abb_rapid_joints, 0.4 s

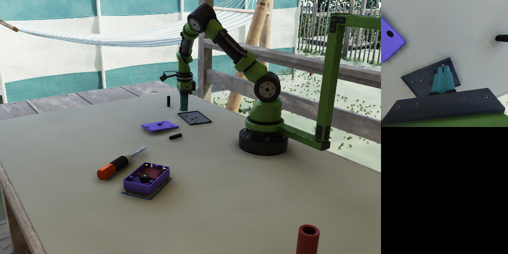R joints 44 44 -50 105 27 58 73, 54 -423 36, -1 -4 -100, -40 -91 4, 2. Camera 923 905 548, -53 -77 -35, -83 56 1
MoveAbsJ [44.2,43.6,-50.3,105.3,26.6,58.0,73.4], vmax, fine, tool0;
g_MoveTo 1.9;

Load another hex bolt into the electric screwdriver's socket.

MoveAbsJ [27.6,42.2,-53.1,107.5,29.1,45.9,81.8], vmax, fine, tool0;
g_MoveTo 2.9;
